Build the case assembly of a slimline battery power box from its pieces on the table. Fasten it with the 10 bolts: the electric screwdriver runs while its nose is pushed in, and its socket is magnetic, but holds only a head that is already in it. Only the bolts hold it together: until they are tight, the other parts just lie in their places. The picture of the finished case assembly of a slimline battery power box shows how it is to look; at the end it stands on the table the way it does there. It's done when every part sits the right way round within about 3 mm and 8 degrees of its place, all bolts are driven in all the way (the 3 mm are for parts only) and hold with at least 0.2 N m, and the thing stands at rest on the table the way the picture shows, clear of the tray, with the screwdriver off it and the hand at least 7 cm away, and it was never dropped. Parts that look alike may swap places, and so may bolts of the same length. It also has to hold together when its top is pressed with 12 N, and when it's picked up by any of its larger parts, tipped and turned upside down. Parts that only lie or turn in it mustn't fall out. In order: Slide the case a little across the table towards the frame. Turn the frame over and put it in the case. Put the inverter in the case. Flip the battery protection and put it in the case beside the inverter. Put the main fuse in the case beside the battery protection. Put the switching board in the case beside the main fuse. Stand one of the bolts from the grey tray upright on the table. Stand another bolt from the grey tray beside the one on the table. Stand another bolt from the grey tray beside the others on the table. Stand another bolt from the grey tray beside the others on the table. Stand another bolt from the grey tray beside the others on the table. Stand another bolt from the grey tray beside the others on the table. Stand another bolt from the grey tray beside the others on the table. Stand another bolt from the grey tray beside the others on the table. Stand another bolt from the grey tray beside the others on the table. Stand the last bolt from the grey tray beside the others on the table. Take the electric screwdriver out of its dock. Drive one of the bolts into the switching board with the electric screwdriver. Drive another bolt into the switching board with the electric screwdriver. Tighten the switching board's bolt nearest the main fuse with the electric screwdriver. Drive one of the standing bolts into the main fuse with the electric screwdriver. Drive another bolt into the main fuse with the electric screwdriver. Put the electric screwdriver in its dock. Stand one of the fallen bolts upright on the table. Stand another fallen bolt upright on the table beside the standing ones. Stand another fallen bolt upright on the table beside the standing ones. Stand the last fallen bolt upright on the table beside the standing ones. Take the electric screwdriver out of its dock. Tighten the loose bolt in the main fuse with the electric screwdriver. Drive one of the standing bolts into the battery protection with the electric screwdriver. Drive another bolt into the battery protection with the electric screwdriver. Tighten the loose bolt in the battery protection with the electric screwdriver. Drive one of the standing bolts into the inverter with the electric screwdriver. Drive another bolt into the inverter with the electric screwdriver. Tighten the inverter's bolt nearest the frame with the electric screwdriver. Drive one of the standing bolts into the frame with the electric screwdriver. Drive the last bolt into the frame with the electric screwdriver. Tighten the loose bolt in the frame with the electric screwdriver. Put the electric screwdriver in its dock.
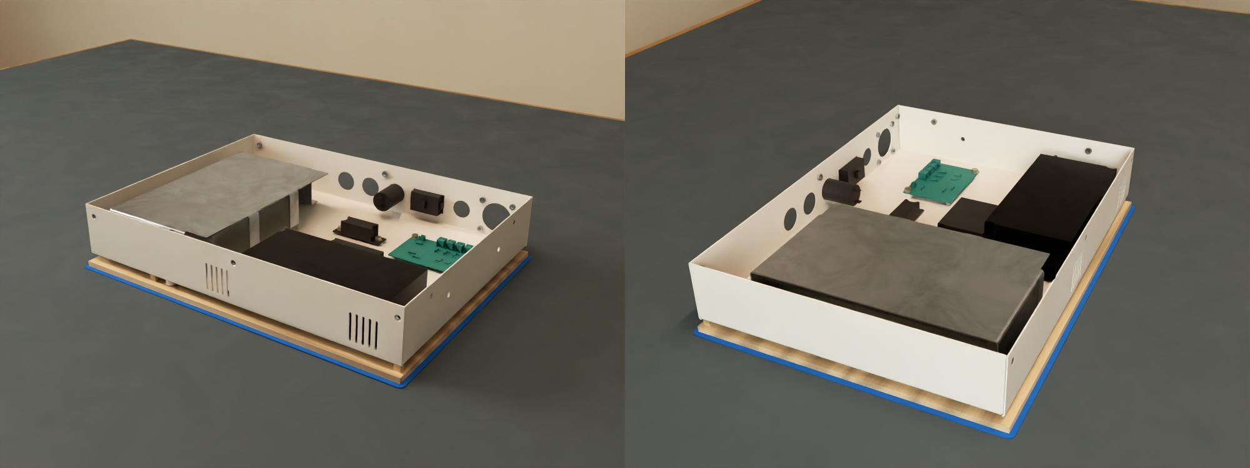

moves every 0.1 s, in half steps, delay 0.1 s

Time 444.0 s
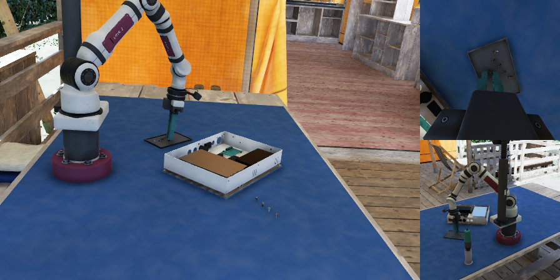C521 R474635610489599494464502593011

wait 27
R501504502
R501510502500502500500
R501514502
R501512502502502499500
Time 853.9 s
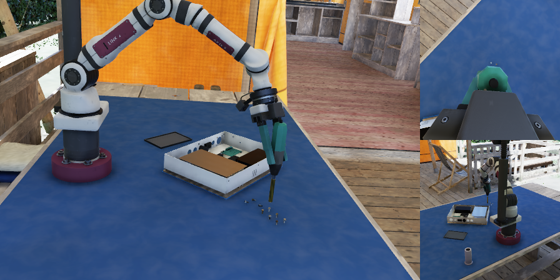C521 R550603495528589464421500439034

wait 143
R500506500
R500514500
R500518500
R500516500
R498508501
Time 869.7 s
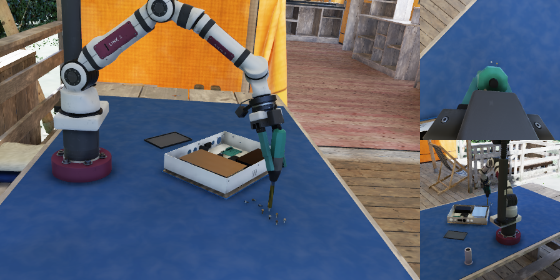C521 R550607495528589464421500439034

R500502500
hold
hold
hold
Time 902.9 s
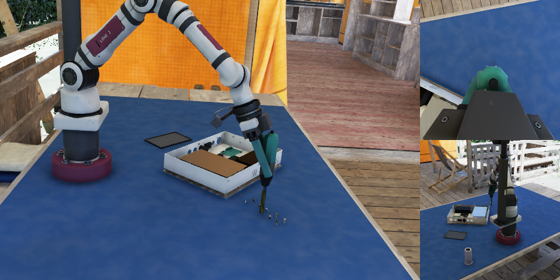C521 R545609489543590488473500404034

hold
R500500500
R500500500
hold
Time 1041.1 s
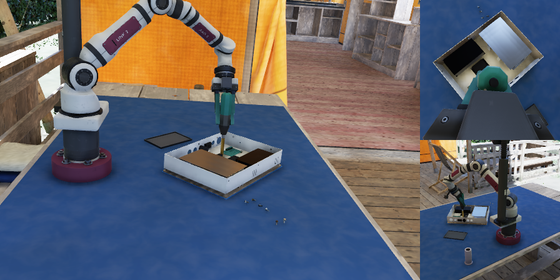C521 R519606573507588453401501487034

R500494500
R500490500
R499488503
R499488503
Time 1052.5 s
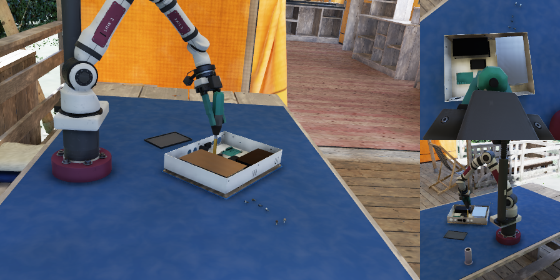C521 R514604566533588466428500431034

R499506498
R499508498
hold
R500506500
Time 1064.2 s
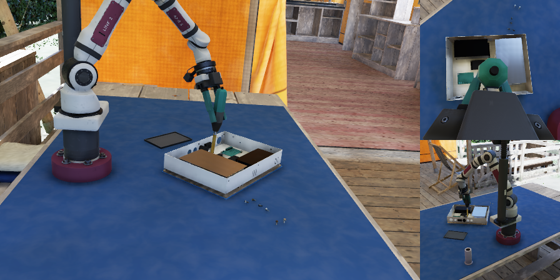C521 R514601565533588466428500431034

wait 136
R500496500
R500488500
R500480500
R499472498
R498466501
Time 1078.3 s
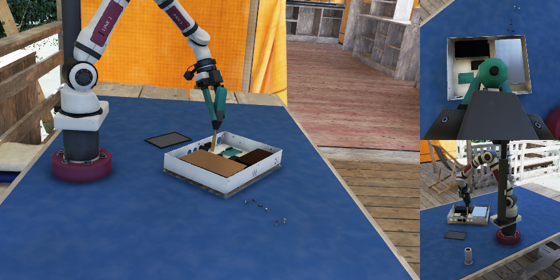C521 R514599565533588466428500431034

R493468517500504500500
R485470537500508500500
R471474560502512499500
R458480579504516500500
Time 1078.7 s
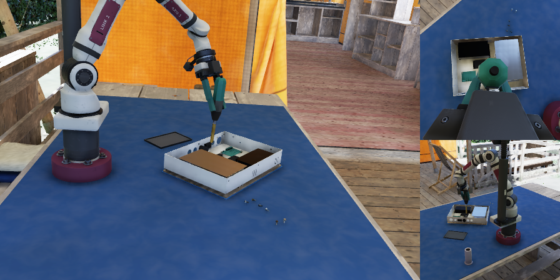C521 R513592569532588465426500433034

R448484586503518501500
R444486588503518501500
R439490586504518500500
R431492584503518501500
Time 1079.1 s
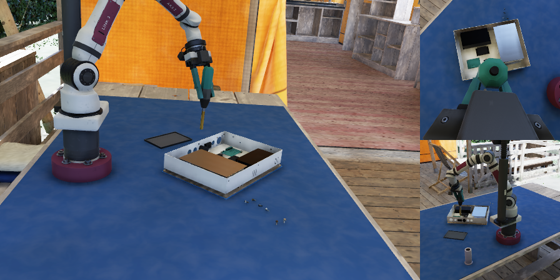C521 R502588587528589463418502443034

R421490577503516501500
R417490570503516501500
R413492566501518502500
R408492562499518503500
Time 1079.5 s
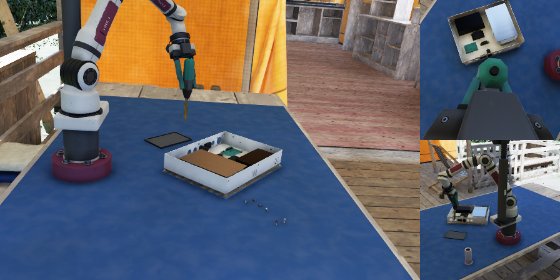C521 R486586604524589461411504454034

R405492556501516502500
R403490553501516502500
R401490547499514503500
R399492544496514502500
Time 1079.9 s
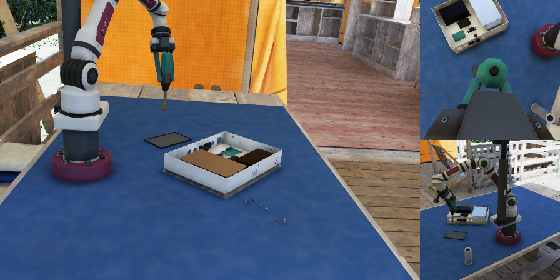C521 R465584617519589459406504466034

R398492538496516502500
R398492529496516502500
R396492521496514502500
R394492517496514502500
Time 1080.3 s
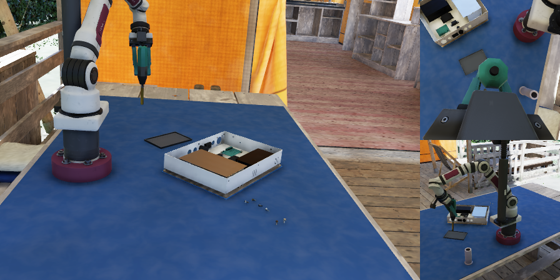C521 R443583625514588455403503476034

R389492513494514501500
R389492508494512501500
R391492503494512501500
R392492496494512501500
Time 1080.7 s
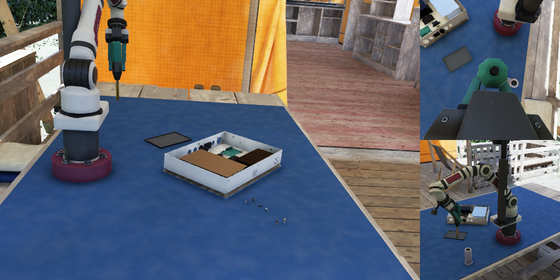C521 R417581628509586450401503486034

R402496490493512499500
R417500487493510499500
R443508491496506500500
R471516497496504502500
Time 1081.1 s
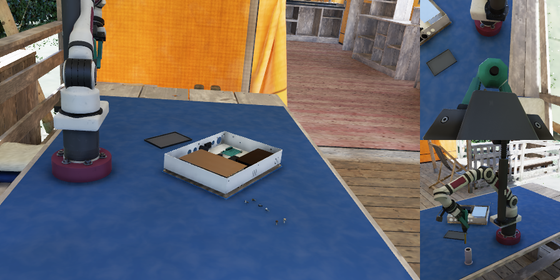C521 R397581627506584446400503493034

R488512499
hold
hold
hold
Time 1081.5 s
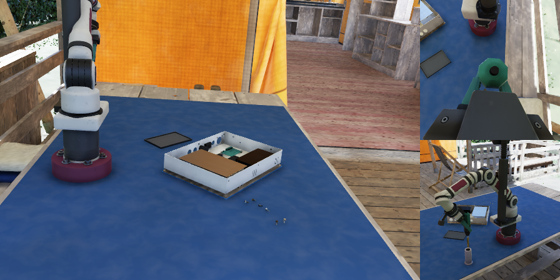C521 R395583626505583445400502495034

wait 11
R500504500
R498520501
R496536502
R499546503
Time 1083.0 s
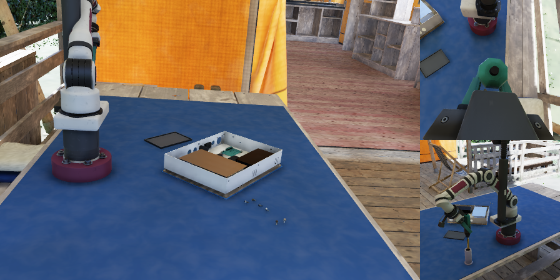C521 R394587627505583445400502494034

R499552503
R500554500
R500554500
R498552501
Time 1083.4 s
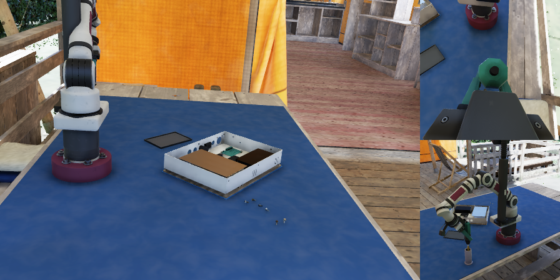C521 R394598627505583444400502494034

R497546499
R500532500
R501516502
R501508502
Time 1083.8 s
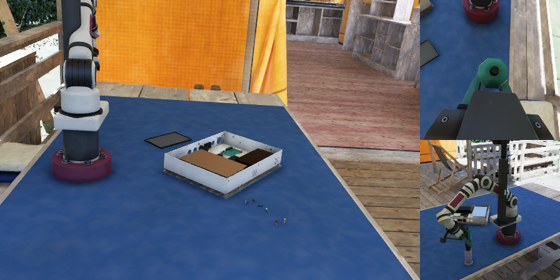C521 R394607627505583445400502494034

R500506500
hold
hold
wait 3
R499502498500500500526
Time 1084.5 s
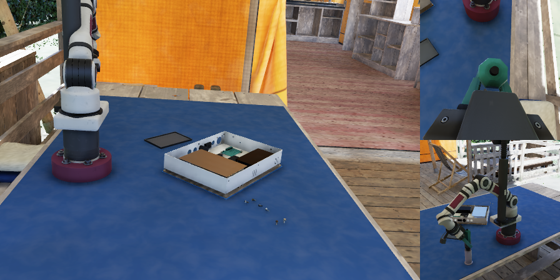C521 R394609627505583445400503494034

hold
hold
hold
hold
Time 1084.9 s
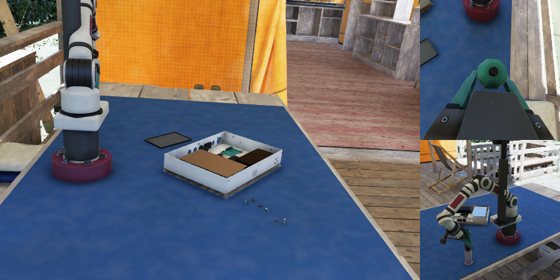C521 R394609627506583445400503494060

hold
R500494504
R499482512
R500470518
R500460525
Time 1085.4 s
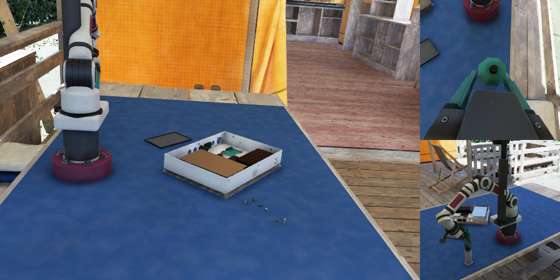C521 R394607628505583445400503494060

R498450530
R496446536
R496454531
R498476517
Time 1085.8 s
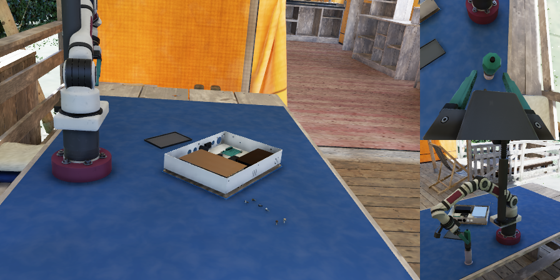C521 R394595635505584445400503494060

hold
R500500500
hold
hold
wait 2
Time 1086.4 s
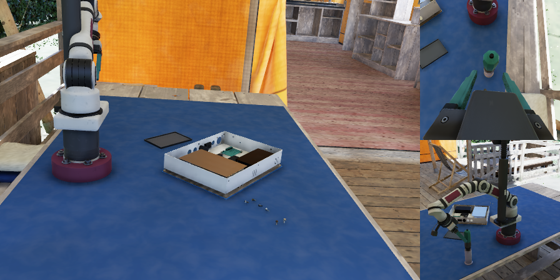C521 R393593637505583445400503495060

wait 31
R500492500
R501472502
R512454505502500504460
R541450517503498510460
R570458527506496515460
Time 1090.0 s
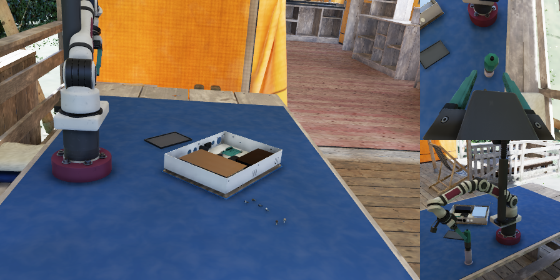C521 R394588637504584446400502495060

R591476527507494519464
R602492523510494520500
R606502517511492517500
R606504512513492516500
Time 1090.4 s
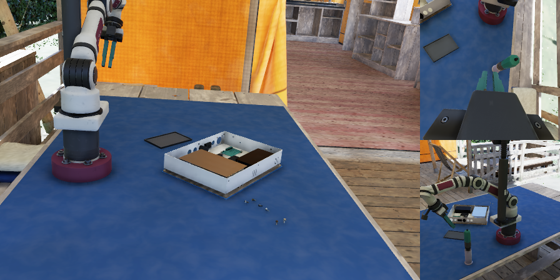C521 R413581643494587451401488491011

R606508508514492513500
R607512503514492513500
R609514497514492510500
R609514493514490510500
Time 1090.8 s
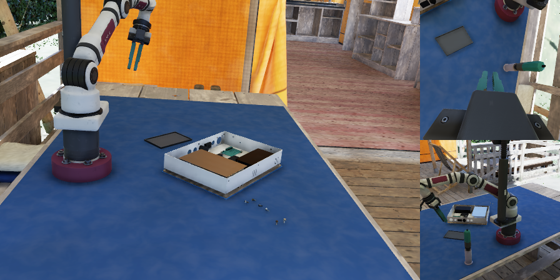C521 R436583644486590459404477484011

R605514486515490508500
R604514479514490506500
R602516476514490506500
R600516471515492503500
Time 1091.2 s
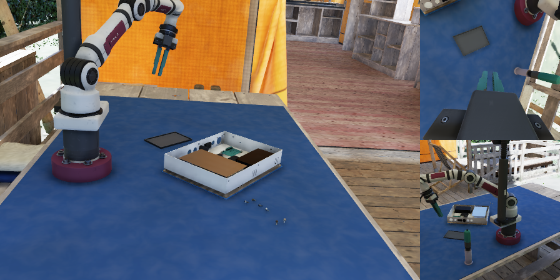C521 R459586641481593468407472475011

R599516464514492502500
R595518457514490502500
R595520453514490502500
R593520449513490500500
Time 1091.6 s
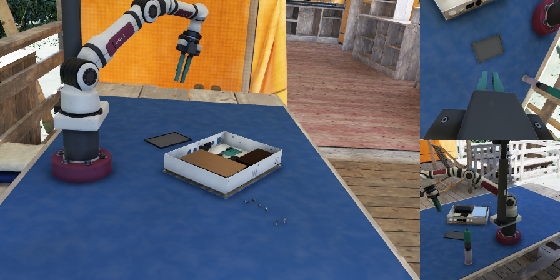C521 R480589633479595477410472466011

R590520444511490499500
R588520440510490497500
R585520438512490496500
R582518432512490496500
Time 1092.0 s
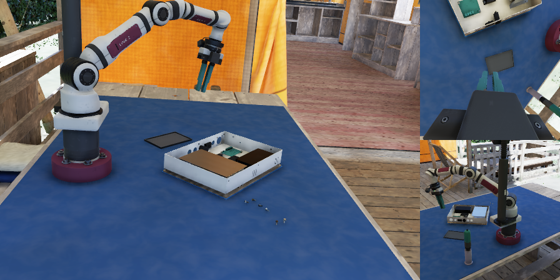C521 R500594621480597484413475457011

R577518428511490494500
R575522423509490495500
R571524420508490494500
R567524417507490492500
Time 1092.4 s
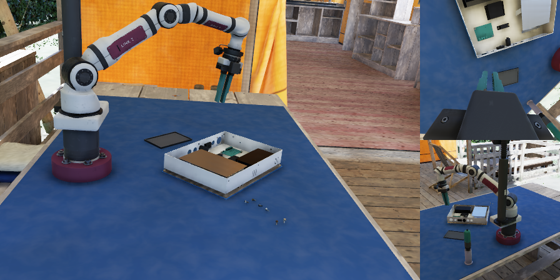C521 R517598605482598491417480448011

R563524413505490493500
R558522409505490493500
R555522406505490493500
R550522406505490493500
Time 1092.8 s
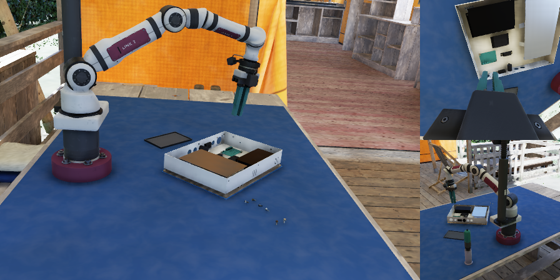C521 R531603586487599496420487441011

R548522403503490492500
R544522398501490493500
R538524399501490493500
R531526400500492491500
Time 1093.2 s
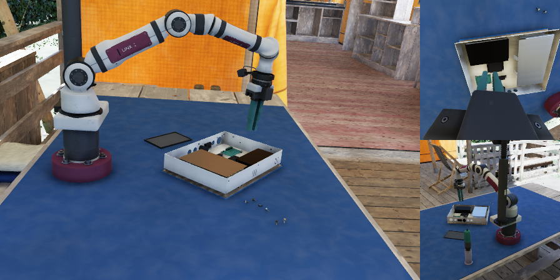C521 R541608564492600498424493435011

R525526397500492491500
R521528397500490491500
R518530396498490492500
R513532396496490493500
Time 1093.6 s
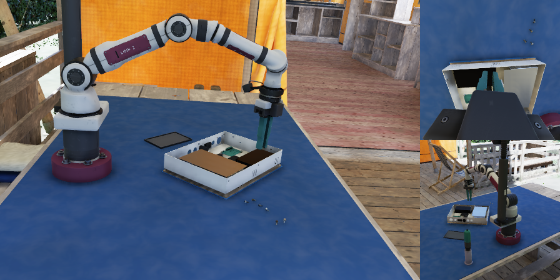C521 R547614539498600499430498429011

R507536397496490493500
R501538398496492493500
R496540398495492494500
R492540403495492494500
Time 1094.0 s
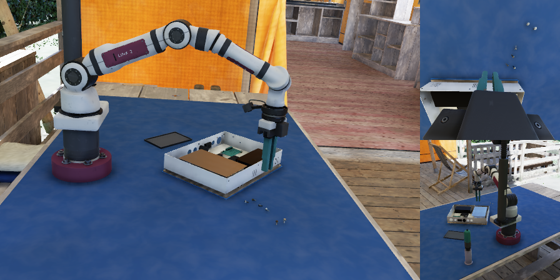C521 R548621519502600498434500425011

R491544417495492496500
R491546435496494497500
R496538462
R499526485
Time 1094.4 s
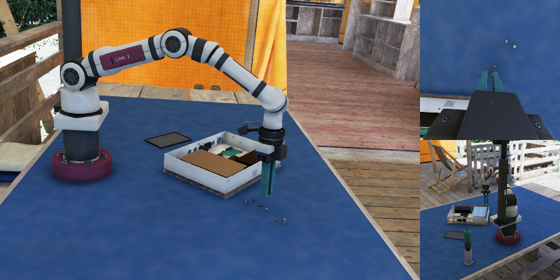C521 R546631500505600496439500421011

R501514497
hold
R500500500
R500498500499500498500
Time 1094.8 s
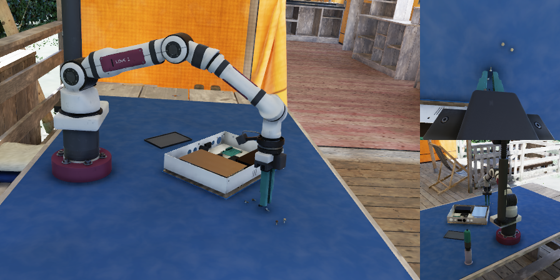C521 R546634499505600496439500421011

hold
hold
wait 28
R500502500
R499506498
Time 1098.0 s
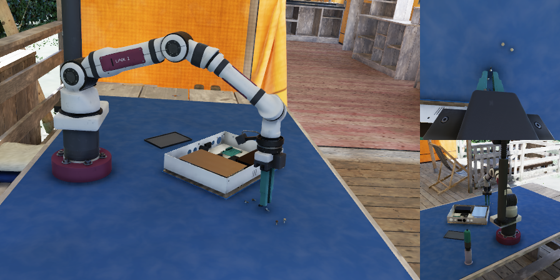C521 R546634499506600495439500421011

R501510497500498500500
R501510497
R500510500
R500510500
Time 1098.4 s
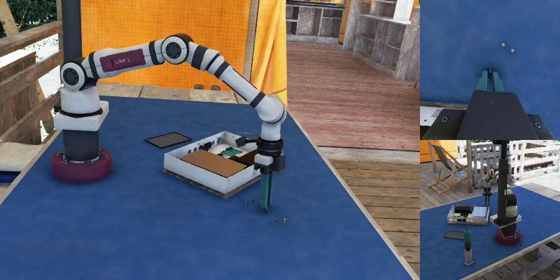C521 R546636498506600496440500420011

R500508500
R500506500
R500504500
hold
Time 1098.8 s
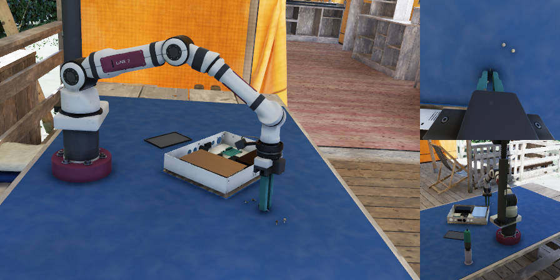C521 R546638498506600496440500420011

R500502500
R500504500
R501504502
R501504502
